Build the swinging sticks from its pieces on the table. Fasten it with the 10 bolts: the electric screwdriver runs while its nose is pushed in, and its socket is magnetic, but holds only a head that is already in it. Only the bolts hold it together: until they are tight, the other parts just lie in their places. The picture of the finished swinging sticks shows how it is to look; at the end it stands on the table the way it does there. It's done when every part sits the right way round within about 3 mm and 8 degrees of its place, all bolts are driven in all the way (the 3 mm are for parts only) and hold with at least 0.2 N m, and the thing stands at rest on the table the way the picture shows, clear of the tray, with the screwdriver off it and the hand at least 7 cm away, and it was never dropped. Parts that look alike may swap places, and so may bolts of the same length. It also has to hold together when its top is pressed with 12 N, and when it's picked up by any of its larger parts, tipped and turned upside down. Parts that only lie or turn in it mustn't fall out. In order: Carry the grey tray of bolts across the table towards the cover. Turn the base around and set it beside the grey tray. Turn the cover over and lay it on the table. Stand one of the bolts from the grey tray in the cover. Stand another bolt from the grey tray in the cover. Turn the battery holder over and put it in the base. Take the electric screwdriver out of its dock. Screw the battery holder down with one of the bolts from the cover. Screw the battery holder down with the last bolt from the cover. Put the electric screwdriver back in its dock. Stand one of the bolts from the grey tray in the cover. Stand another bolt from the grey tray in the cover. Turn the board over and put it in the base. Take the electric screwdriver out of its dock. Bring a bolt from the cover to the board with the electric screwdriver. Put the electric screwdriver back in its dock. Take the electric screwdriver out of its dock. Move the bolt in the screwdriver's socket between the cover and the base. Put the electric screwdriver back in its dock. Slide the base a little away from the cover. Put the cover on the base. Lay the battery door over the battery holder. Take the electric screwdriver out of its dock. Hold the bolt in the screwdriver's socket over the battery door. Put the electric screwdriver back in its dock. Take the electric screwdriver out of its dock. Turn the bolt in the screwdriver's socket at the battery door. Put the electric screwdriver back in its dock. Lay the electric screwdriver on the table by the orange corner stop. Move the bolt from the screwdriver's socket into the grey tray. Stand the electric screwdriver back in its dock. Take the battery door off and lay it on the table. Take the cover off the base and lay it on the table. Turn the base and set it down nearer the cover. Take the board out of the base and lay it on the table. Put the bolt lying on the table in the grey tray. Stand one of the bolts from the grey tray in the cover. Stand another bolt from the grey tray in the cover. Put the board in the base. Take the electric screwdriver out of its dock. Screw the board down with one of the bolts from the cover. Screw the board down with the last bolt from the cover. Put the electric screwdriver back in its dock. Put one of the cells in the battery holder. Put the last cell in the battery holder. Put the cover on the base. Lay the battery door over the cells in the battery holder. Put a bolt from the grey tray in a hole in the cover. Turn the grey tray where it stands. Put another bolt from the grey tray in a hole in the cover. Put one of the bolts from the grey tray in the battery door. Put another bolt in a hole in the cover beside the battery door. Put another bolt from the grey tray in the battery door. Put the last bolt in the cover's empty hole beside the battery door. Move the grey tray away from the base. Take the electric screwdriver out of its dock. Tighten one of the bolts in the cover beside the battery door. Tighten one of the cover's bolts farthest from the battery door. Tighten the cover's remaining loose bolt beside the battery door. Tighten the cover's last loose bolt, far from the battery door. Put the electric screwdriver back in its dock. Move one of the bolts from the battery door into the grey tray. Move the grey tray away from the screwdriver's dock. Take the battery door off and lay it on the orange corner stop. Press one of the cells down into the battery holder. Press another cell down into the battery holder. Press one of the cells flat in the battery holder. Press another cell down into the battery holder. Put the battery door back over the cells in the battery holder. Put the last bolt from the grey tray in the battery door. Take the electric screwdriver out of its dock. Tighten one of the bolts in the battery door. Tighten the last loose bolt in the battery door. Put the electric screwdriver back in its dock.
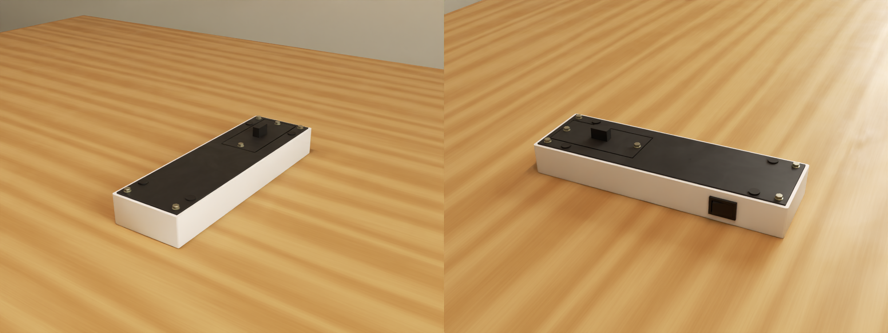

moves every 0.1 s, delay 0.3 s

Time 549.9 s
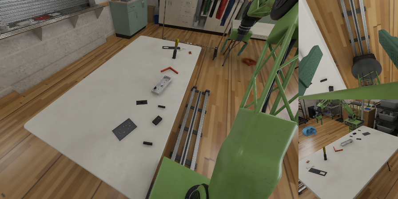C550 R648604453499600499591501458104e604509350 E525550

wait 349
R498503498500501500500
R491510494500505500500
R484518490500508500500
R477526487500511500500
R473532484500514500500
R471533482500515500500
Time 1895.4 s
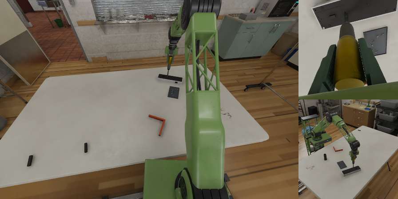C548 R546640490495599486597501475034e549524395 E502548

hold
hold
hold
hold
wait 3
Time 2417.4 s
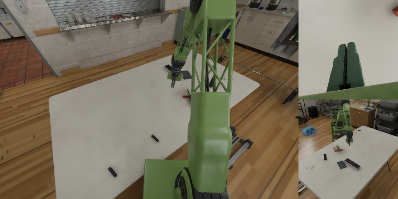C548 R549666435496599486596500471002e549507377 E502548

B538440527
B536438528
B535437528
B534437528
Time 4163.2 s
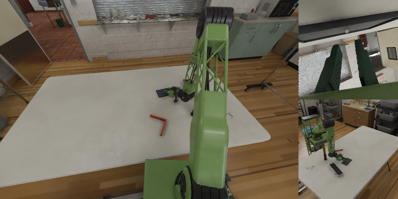C548 R534679447440541569425501434024e571536402 E502548

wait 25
R500500500500500500493
R499503500
R498507499500500500492
R497508499
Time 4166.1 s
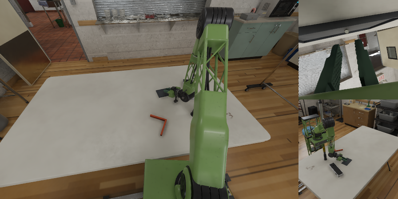C548 R534679447440541569425501434024e571536402 E502548

R497507499
R498506499
R500506499
R500505500
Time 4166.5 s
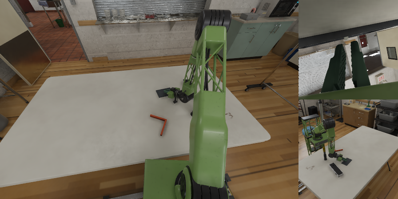C548 R533682447440541569425501434011e571539404 E502548

R500504501
R499502501
R500502501500500500494
R500502501500500500489
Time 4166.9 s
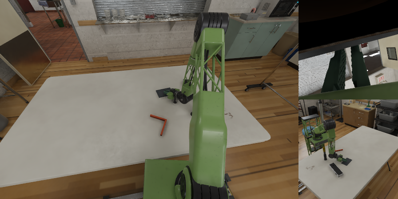C548 R533684446440540569425501434011e570541406 E502548

hold
hold
hold
hold
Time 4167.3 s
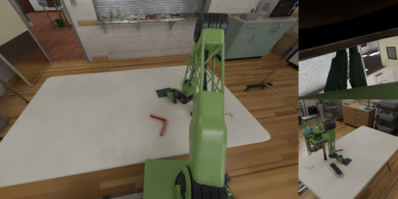C548 R533684447440540569425501434006e571542406 E502548

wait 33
R500496500
R500485500499499500500
R503480499495496502500
R509486497488490505500
R514494497484486507500
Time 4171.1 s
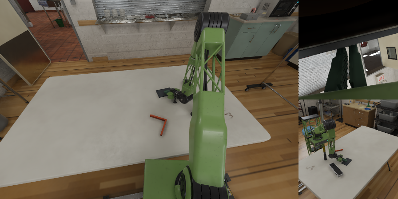C548 R533683446439540569425500434006e571541405 E502548

R516497496483486507500
R516497496483486507500
R518497496482486504500
R520498496481486500500
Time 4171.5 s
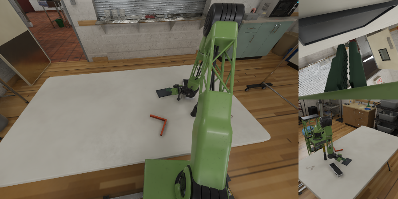C548 R537677446427545551437482425006e578533399 E502548

R521498495481487497500
R523499495481488493500
R525499496481488489500
R528498497482489484500
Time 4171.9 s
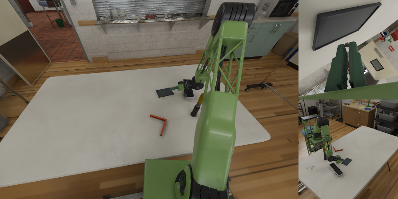C548 R544676444417552521454458422006e586532396 E502548

R530498498483491480500
R531498499486493476500
R532499500490494474500
R532498501494496472500
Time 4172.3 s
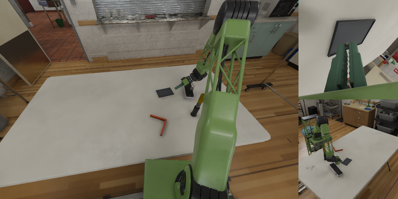C548 R556675442428569491457445429006e587530394 E502548

R532499503498499471500
R531498505503501471500
R531497505507501473500
R529496505509502475500
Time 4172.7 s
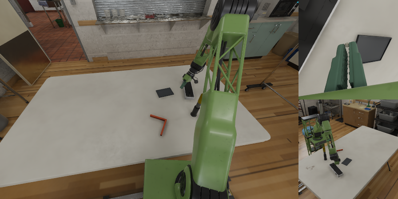C548 R571675442460589477441456433006e581525392 E502548

R526495505510502479500
R517496504508501484500
R510498502505501490500
R505500501503501495500
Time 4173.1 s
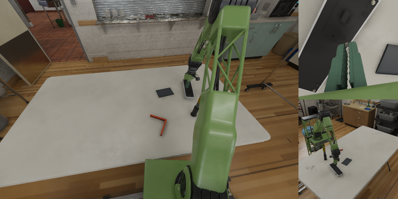C548 R585673444496599487427489433006e574517386 E502548

R502500499501500497500
R500500499
R500500500500500500500
hold
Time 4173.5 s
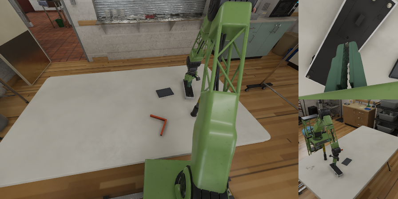C548 R590672445509599494425503433006e571514384 E502548

hold
hold
hold
hold
hold
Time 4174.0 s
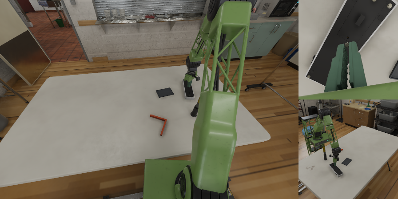C548 R590672445510599494426504433006e570514384 E502548

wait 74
R500503500
R500507501
R501511501
R501511501
R500511500
R500510500
R500508500
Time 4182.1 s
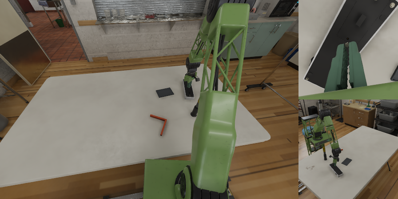C548 R590675445510599494426504433006e571516386 E502548

hold
R500501500
hold
hold
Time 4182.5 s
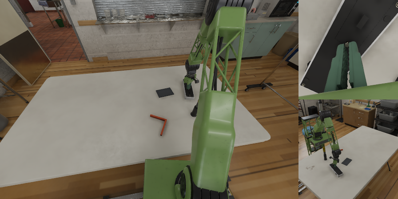C548 R590679445510599494426504433006e571518388 E502548

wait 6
R501500500
hold
hold
hold
hold
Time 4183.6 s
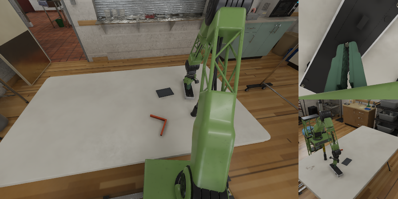C548 R590680445510599494426504433006e571519388 E502548

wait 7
R500502500
R500504500
hold
hold
hold
hold
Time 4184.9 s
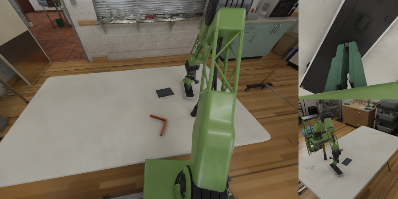C548 R590681445510599494426504433006e572519389 E502548

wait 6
R500502500
hold
hold
R500500500
hold
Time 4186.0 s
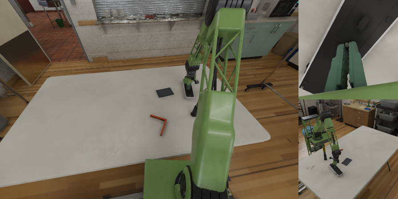C548 R590681445510599494426504433006e572519389 E502548

hold
hold
hold
hold
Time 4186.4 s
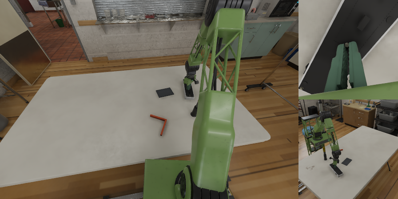C548 R590681445510599494426504433006e572520389 E502548

hold
R500499500
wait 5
R500500500500500500514
R500500500500500500505
hold
hold
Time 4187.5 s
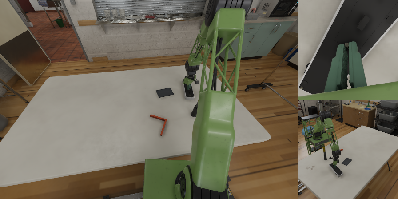C548 R590681445510599494426504433006e572520389 E502548

R500498500
R501490500
R501483501
R501483500
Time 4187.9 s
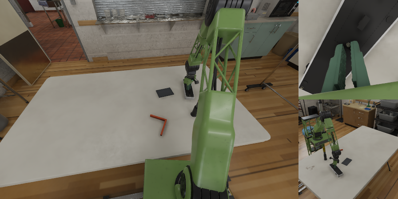C548 R590681445510599494426504433011e572520389 E502548

R500489500
R500493500
hold
R500499500
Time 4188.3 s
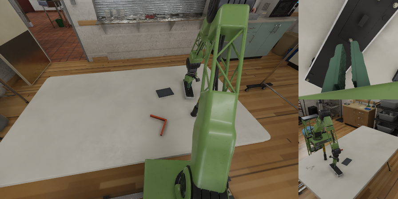C548 R591675446510599494426504433011e571516386 E502548

hold
hold
hold
hold
